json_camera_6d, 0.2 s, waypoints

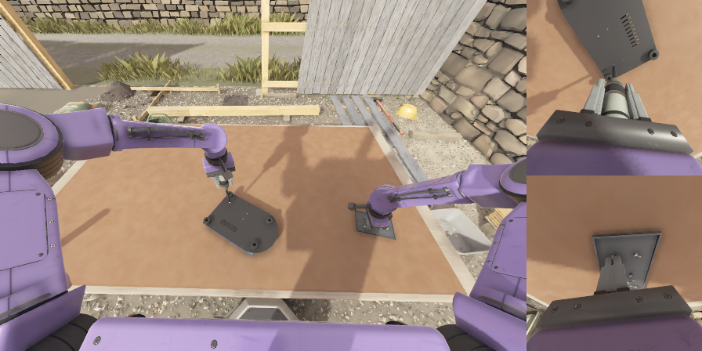R 439 207 739, 20 64 74, 11 -77 63, 2. L -146 26 670, 0 64 77, -95 25 -20, 35. Base. Camera 718, 0 -64 -77
{"right": {"position": [0.439, 0.207, 0.739], "rotation": [-0.973, 0.050, 0.225, 0.107, -0.769, 0.631], "gripper": 0.002}, "left": {"position": [-0.146, 0.026, 0.670], "rotation": [0.323, 0.728, -0.605, -0.946, 0.250, -0.205], "gripper": 0.035}, "base": [0.000, 0.000, 0.000]}

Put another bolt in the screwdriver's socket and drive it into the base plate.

{"right": {"position": [0.440, 0.208, 0.739], "rotation": [-0.973, 0.050, 0.226, 0.106, -0.769, 0.631], "gripper": 0.000}, "left": {"position": [-0.145, 0.029, 0.672], "rotation": [0.323, 0.728, -0.605, -0.947, 0.249, -0.205], "gripper": 0.010}, "base": [0.000, 0.000, 0.000]}
